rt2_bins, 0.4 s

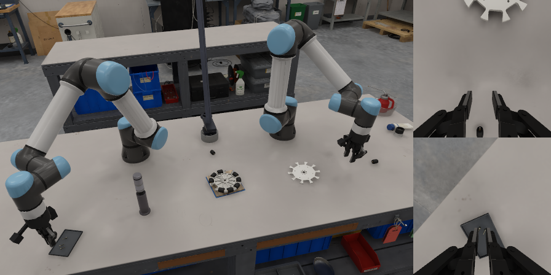R 607 -718 76, 0 0 -100, -71 -71 -1, 13. L 436 586 89, -9 -2 -100, -99 -8 9, 36. Camera 1388 -264 958, -82 14 -56, 20 98 -4

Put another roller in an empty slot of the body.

0 128 128 128 128 128 128 215 124 200 128 128 119 126 147
